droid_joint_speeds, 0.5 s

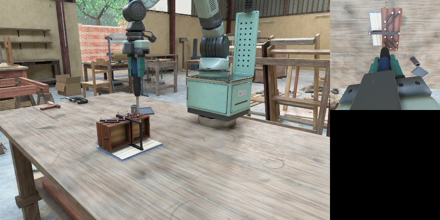R joints -13 26 -25 108 14 50 -30, 448 -80 287, 0 1 -100, 20 -98 -1, 31. Camera 1030 668 389, -68 -69 -26, -71 70 -1

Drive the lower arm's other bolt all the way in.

[0.01, 0.00, 0.00, 0.00, 0.00, 0.00, -0.01, 1.00]
